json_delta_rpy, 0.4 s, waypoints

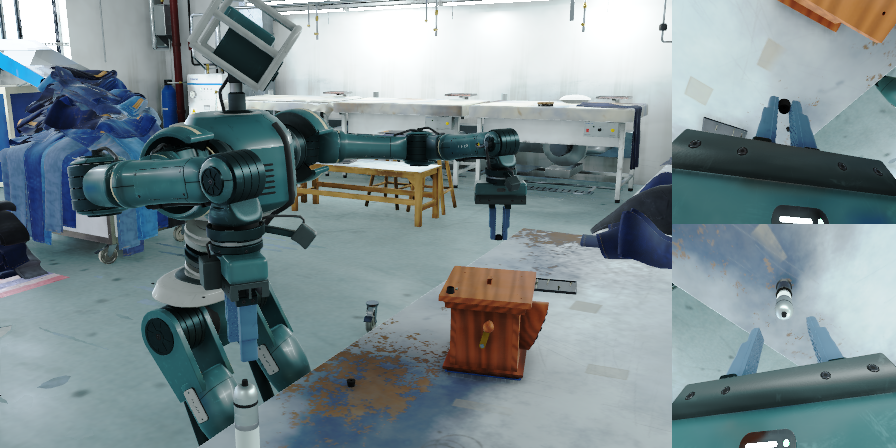R 447 -584 273, 0 0 -100, 76 -64 0, 56. L 532 287 214, 0 0 -100, -94 -34 -1, 15. Base. Camera 946 -1248 623, -46 85 -24, 88 47 -2

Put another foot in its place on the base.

{"right": {"position": {"x": 0.2, "y": -0.1, "z": -0.4}}, "left": {"position": {"x": 73.8, "y": -93.6, "z": 7.5}, "rotation": {"roll": 0.0, "pitch": 0.1, "yaw": 0.0}, "grip": 0.12}, "base": {"forward": 0.0, "left": -0.1, "turn_left": 0.0}}
